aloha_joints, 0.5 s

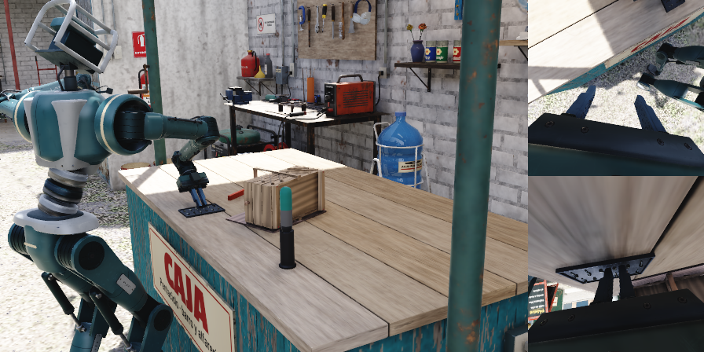R joints 80 8 -115 72 -93 106 -2, 424 -151 19, -25 -64 -72, 93 -37 0, 12. L joints 108 81 -91 113 -69 88 -36, 391 324 273, 11 -32 -94, -94 -34 0, 69. Torso joints 356. Base. Camera -1024 -1475 599, 79 56 -24, 57 -82 -3
[1.891, 1.415, -1.593, 1.976, -1.202, 1.542, -0.621, 0.63, 1.400, 0.138, -2.003, 1.260, -1.624, 1.843, -0.030, 0.11, 0.356, 0.000, 0.000, 0.000]

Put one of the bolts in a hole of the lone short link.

[1.891, 1.415, -1.593, 1.976, -1.202, 1.541, -0.621, 0.63, 1.400, 0.141, -2.000, 1.264, -1.625, 1.841, -0.030, 0.00, 0.356, 0.000, 0.000, 0.000]
